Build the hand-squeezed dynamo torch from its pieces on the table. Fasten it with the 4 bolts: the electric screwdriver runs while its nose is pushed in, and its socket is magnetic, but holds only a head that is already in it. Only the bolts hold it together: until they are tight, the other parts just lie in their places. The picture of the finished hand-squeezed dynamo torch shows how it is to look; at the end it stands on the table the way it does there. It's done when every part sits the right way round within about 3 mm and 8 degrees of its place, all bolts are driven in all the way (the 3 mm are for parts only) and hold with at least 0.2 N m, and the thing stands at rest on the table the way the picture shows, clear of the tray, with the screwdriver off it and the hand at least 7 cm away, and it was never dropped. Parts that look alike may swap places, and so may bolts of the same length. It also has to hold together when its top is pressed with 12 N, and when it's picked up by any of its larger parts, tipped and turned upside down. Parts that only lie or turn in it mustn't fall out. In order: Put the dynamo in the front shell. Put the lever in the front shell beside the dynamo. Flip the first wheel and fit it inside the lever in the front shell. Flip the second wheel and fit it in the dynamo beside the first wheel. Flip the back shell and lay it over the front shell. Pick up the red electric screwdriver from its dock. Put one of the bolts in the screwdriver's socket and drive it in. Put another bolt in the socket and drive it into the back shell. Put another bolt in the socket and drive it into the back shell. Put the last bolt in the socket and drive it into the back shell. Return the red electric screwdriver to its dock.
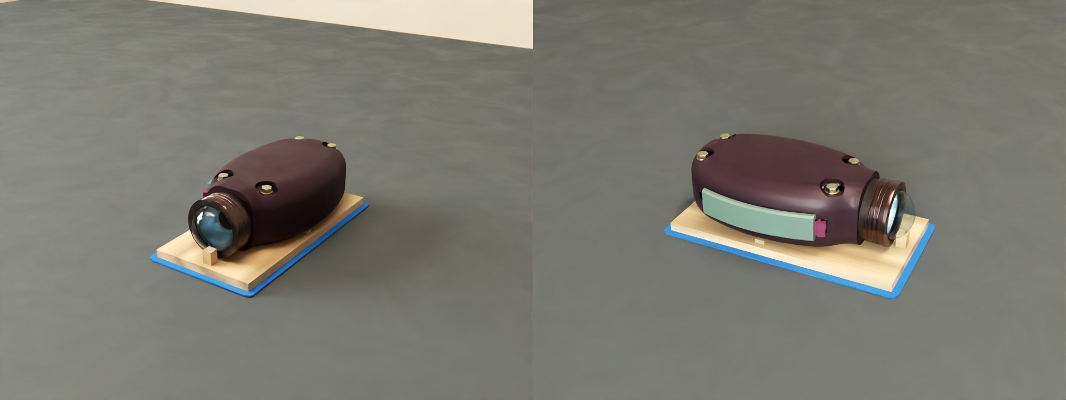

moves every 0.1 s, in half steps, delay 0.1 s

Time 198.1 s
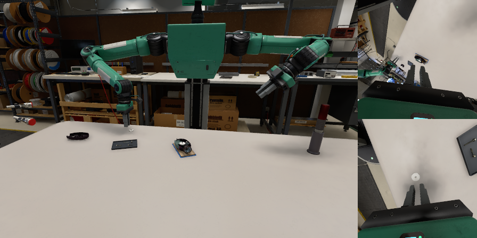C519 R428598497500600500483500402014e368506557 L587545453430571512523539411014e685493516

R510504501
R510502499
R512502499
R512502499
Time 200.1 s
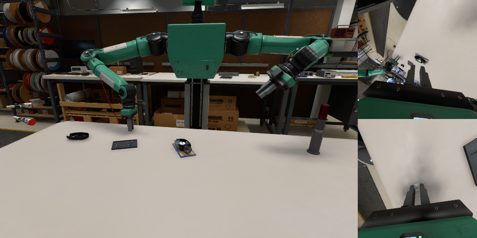C519 R434604496500600500482500402014e369511552 L587545453430571512523538411014e685493516

hold
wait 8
R502498500500498500486
hold
R500498502500500500500
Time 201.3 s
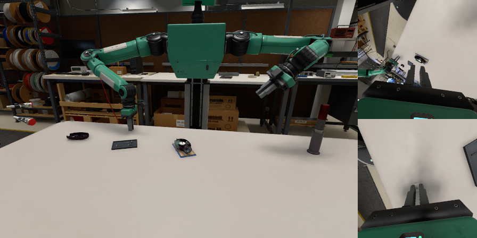C519 R434604496500600500483500401006e369511552 L587545453430571512523539411014e685493516

hold
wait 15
R500496502 L498498502500500500521
R500480502 L488494505
R502462500500502496500 L476488506498502502500
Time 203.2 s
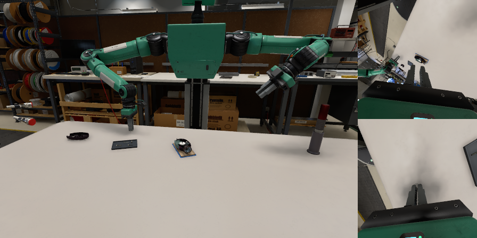C519 R434604496500600500483500401005e369511552 L587545453430571512524539411014e685493516

R506442498497506488500 L466482506494506506500
R514426497497512478500 L458476509489512513500
R528410492496518466500 L447470511481518519500
R543402485497520456500 L441468512474524528500
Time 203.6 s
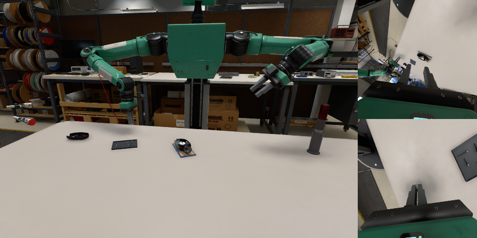C519 R435593496508600498478500402005e368506557 L580542454428568513518536408035e684495514

R555406482499522454500 L437466514470526532500
R569412480499522452500 L433464514466528534500
R580418473501520452500 L433464512464526534500
R586424468503520452500 L433466510464522534500
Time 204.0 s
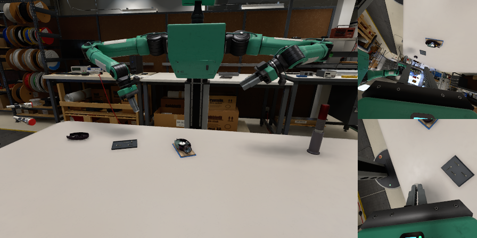C519 R447573492538592493465508407005e366499564 L567535456417554514494516402035e682500510

R584430469505520450500 L435464510464520534500
R580434471505518450500 L437464510462518534500
R582434471507516449500e504512470 L437464512460516535500
R586430470509516451500 L435466514460514535500
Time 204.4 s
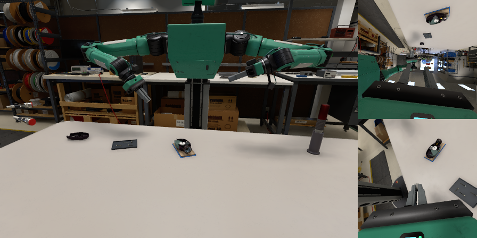C519 R462560486564576489458522412005e367501560 L554529458409539516479490403035e679507504

R586426470509514451500 L437466514460512535500
R586422472511512451500 L437466514462510534500
R586418472511510449500 L439470514462508534500
R584422473513510449500 L441476514464504530500e460564474
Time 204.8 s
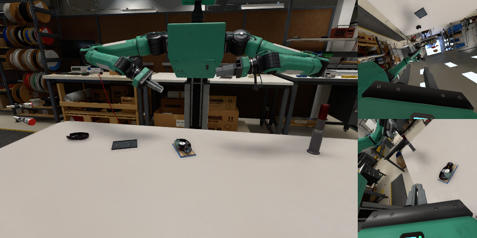C519 R482542479587547485461546420005e368506552 L539521461403517517477453415035e672519498

R580424473513508451500e524554442 L445482516470502526500
R572428473513506455500 L449486513475502520500
R564436474510504461500 L455490511485500513500
R559448476508502469500 L459494511
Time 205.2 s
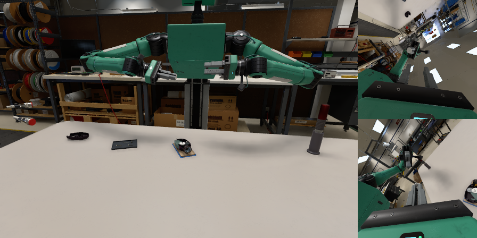C519 R499526473597516483477564427005e373516540 L527517463402502518486431429035e664531493

R549458481505500480500 L465496510
R537466486503500488500 L473498510500500500500
R527474490 L480498507
R520482495 L486498505
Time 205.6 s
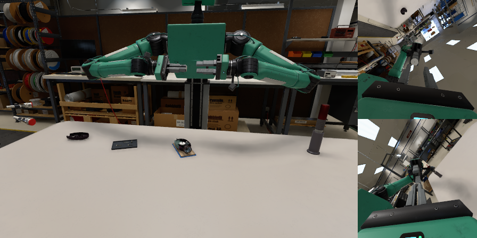C519 R509517468599501483487570430005e379524530 L519517464401500517488429430035e658534488

R512490497
R504496502
hold
L498498504
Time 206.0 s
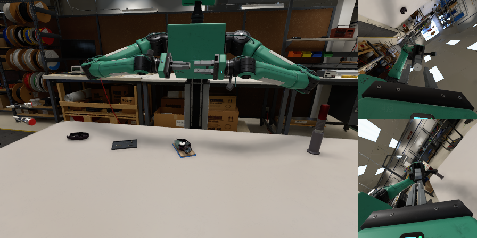C519 R512515467599500483488571430005e380523527 L517517465402500517488429431035e657535487

hold
hold
hold
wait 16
L500500502500500500475
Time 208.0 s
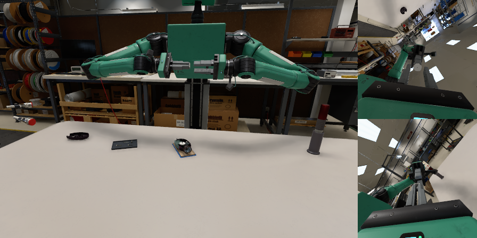C519 R512515467598500483488571430005e380523527 L517516465401500517488429430035e657535487

L498498504
L494496504
L490496507
L488496505
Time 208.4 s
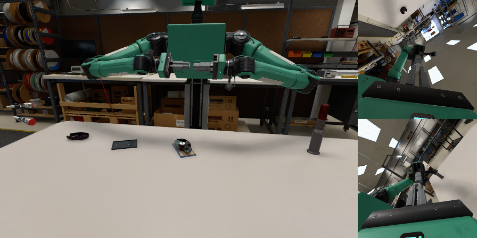C519 R512515467598500483488571430005e380523527 L516516465401500517488429430010e656535486

L488496505
L490498505
L492498504
L494496502
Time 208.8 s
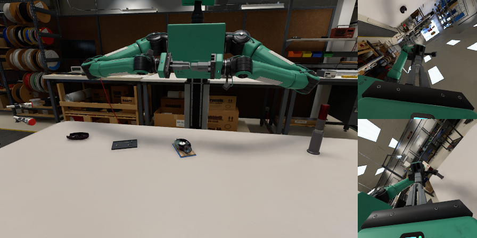C519 R512515467598500483488571430005e380523527 L514516466402500517488429430010e655535484

L496498502
hold
L498500504
L496498504
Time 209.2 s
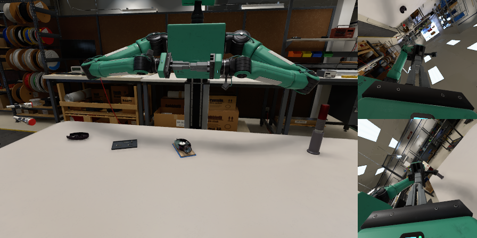C519 R512515467598500483488571430005e380523527 L513516466401500517488429430010e654535484

L496498504
L496498502
L494498502
L500498502
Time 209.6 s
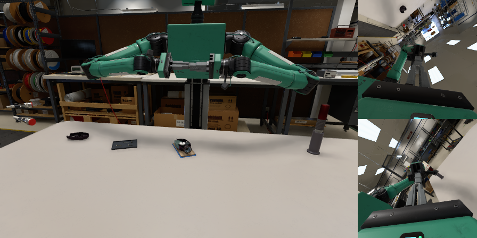C519 R512515467598500483488571430005e380523527 L512516466401500517488429430010e654535483

hold
hold
hold
R500498502
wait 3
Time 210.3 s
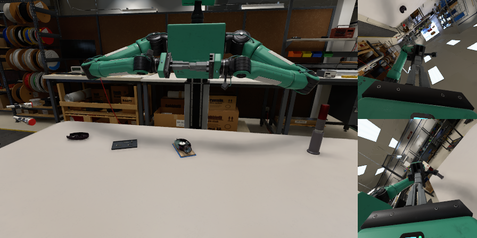C519 R512515467598500483488571430005e380523527 L512516466401500517488429430010e654535483

hold
hold
L502498502500500500523
hold
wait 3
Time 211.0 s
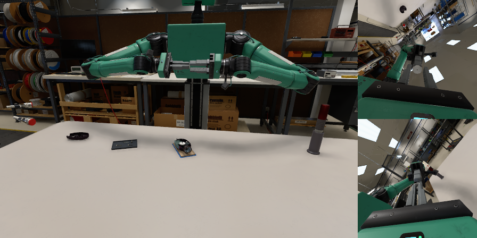C519 R512515467598500483488571430005e380523527 L512516466401500517488429430033e654535483

L498500502
L494500502
hold
hold
hold
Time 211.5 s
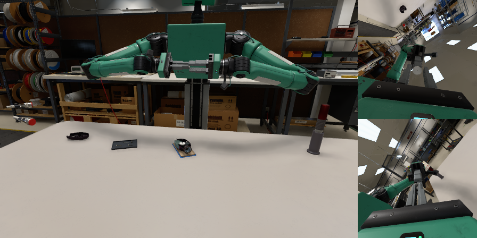C519 R512515467598500483488571430005e380523527 L512516466401500517488429430033e653535483

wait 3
L498498502
hold
hold
L500500502500500500467
hold
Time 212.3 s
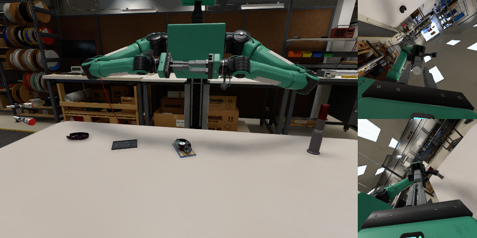C519 R512515467598500483488571430005e380523527 L511516466402500517488429430033e653535482

hold
hold
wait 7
R500498502500500500514
R500498502500500500509
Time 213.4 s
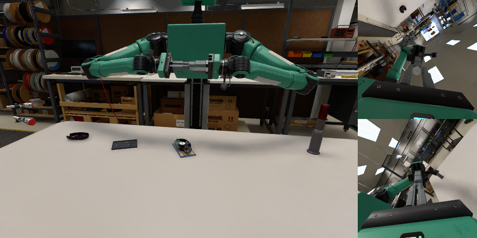C519 R512515467599500483488571430005e380523527 L511516466401500517488429430025e653535482

hold
hold
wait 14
R494498504 L508498501
R478498505500500502500 L522500499
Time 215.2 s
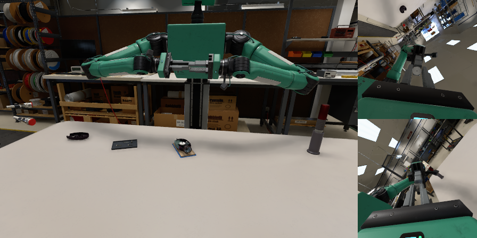C519 R512515467599500483488571430014e380523527 L511516466402500517488429430025e653535482

R458500509500500506500 L536512492496500492500
R443504512501500512500 L543532481487500479500
R427512513503500518500 L532560472478502463500
R408522510504500528500 L506590464471506450500
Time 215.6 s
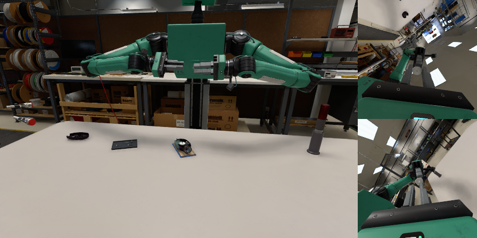C519 R504515468598505483484570431014e376519534 L518519464402507517483428433025e658531486

R398528506506500534500 L481604457466508440500
R394534505506500536500 L469606456464510436500
R394538505506500536500 L469602458464512436500
R396538505506498536500 L473600460466516436500e409464418
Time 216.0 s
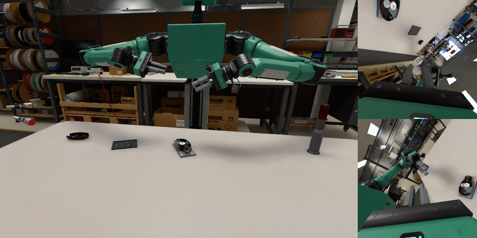C519 R483521469595527483468568434014e369506548 L516540455414549516450427453025e652522473

R398538504506498536500 L477600459470518436500
R400542504506500536500 L478600461472520436500
R402542506506500536500 L480600465474522436500
R404540506506500536500 L486592467478522439500
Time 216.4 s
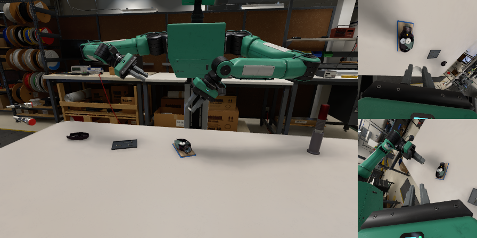C519 R461530470584551485452560437014e367498558 L510562446448585510416451476025e630516457

R400540504506500538500 L492584470482522443500
R398540502506500538500 L497574480487520451500
R398540502506500538500 L499564490489516461500
R398540504506500536500 L502556496494510474500
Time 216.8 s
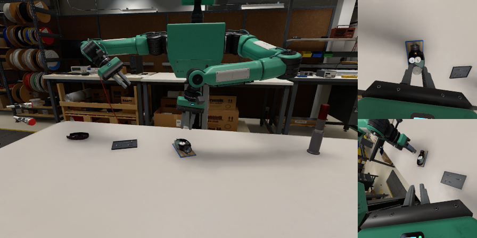C519 R439539470568572488438549439014e366495563 L508581439488599503401488495025e606513448

R400536504506500536500 L504544500497506488500
R400532502506500538500 L504534502
R398530502506500538500 L502522502
R396534505506500536500 L500510504
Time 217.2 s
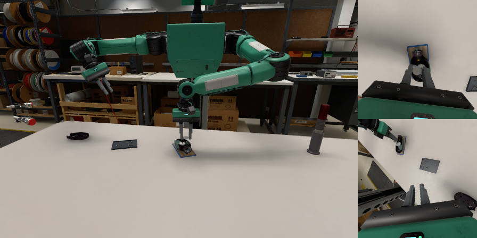C519 R416547471547588491426534441014e366494566 L508591438501600500400501500025e598515448

R396534505506500536500
R400532504506498536500
R408530504504498534500
R422526503504500530500
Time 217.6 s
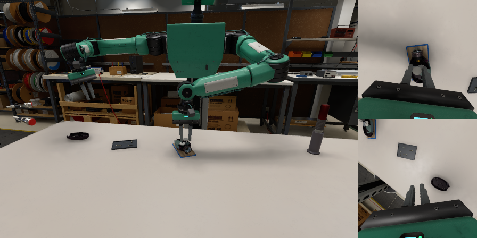C519 R394555472523597496420517442014e366494566 L508593438500600500400500500025e598516448

R432522504504500526500
R442520504503500522500
R454516503503500516500
R466512502501500510500
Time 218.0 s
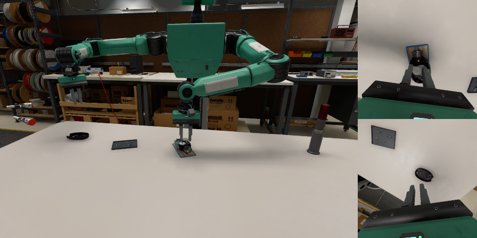C519 R379559472507600499418505443014e366495565 L508593438500600500400500500025e598516448

R480508501500500506500
R492502503
hold
hold
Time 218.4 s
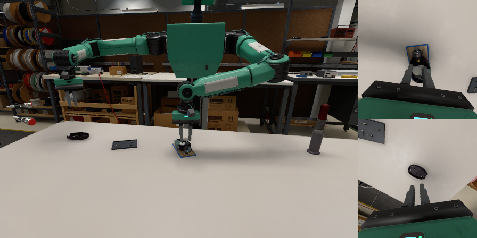C519 R373562472500600500418500443014e366495565 L508592438500600500400500500025e598516448

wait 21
L502498500
L502502498500498500500
L504506498
L504506500500498500500
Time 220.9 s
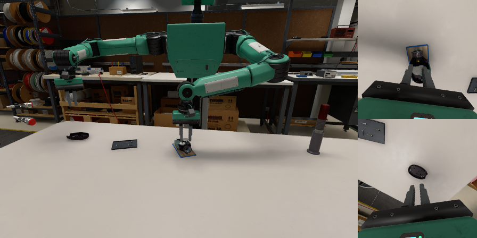C519 R373562472500600500418500443014e366495565 L508593438500600500400500500025e598516448

hold
L502500502
hold
L504500502
hold
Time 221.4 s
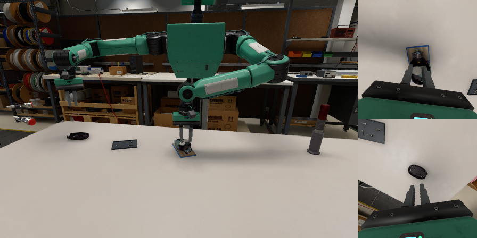C519 R373562472500600500418500443014e366495565 L508594438500600500400500499025e598517448

L502500502
hold
L500498502
L500498502
L502498502
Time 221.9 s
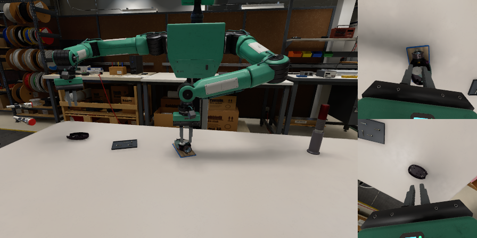C519 R373562472500600500418500443014e366495565 L508594438500600500400500499025e598517448

L504500502
hold
L502500500
L500502500
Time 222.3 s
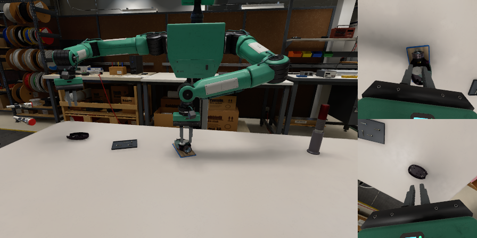C519 R373562472500600500418500443014e366495565 L508594438500600500400500499025e598517448

hold
hold
L502500504
L502500504
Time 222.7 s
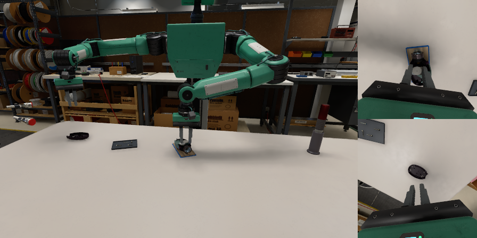C519 R373562472500600500418500443014e366495565 L508595438500600501400500499025e598517448

L502502502
L502504502
L502504502
L502502502
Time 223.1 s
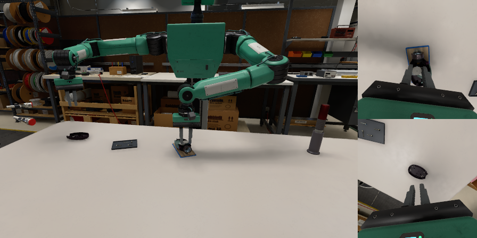C519 R373562472500600500418500443014e366495565 L508596438500600500400500499025e598518449

L502502502
hold
hold
L502500502
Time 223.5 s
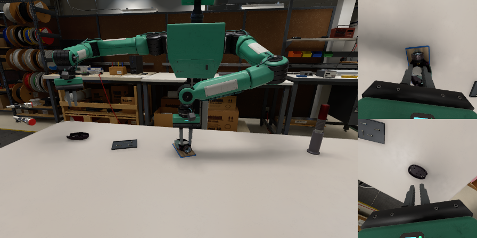C519 R373562472500600500418500443014e366495565 L508596438500600500400500499025e598518449

hold
L502502502
L502504502
L502498502
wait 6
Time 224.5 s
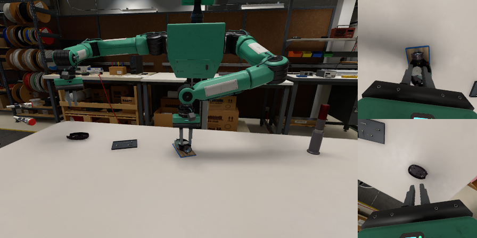C519 R373562472500600500418500443014e366495565 L508596438500600500400500499025e598518449

hold
L502498502500498500500
L502500500500488500500
L502500500500478500500
L502500502500474500500
L504500502500476500500
